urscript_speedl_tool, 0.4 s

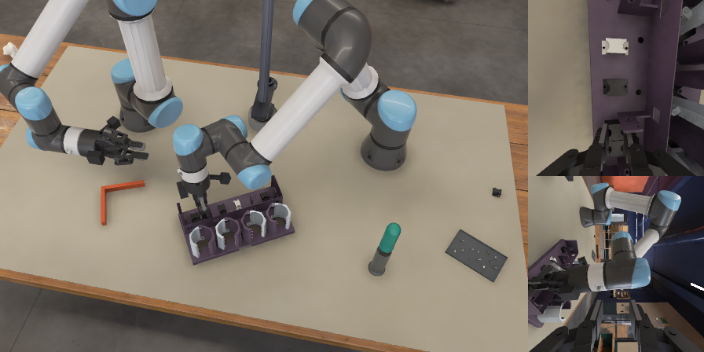R -329 990 799, 98 -1 -19, -1 -100 0, 36. L -177 1201 752, 4 99 -13, 34 -14 -93, 20. Camera 2011, 0 81 59, 100 0 0

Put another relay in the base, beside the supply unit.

speedl(in_tool([0.000, 0.000, 0.000, 0.00, 0.00, 0.00]), a=5) # right
rq_move(148) # right
speedl(in_tool([0.000, 0.000, 0.007, 0.00, 0.00, 0.00]), a=5) # left
rq_move(225) # left
